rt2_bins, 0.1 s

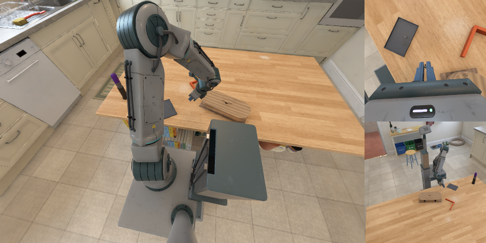R -29 -441 103, 40 -19 -90, -44 -90 0, 6. Base. Head -80 58. Camera -65 82 668, 9 -52 -85, -99 -17 0

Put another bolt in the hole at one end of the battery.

0 111 120 129 135 145 136 255 128 128 128 128 128
